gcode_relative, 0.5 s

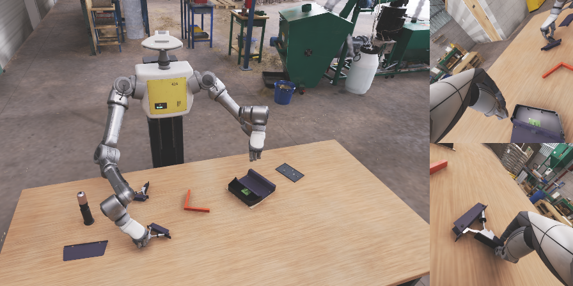R 773 -252 781, -1 1 -100, 70 72 0, 0, tips 17 40 134, 17 62 135, 7 49 68, -11 46 60. L 613 324 1017, 0 0 -100, -90 43 0, 0, tips 19 -45 122, 20 -54 123, 7 -48 70, -11 -46 62. Base. Camera 1582 -204 1892, -77 26 -58, 30 95 4

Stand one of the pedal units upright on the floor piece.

T1 G91 G1 X-15.4 Y15.6 Z46.7 A-8.1 B-8.7 C1.3 S0.0
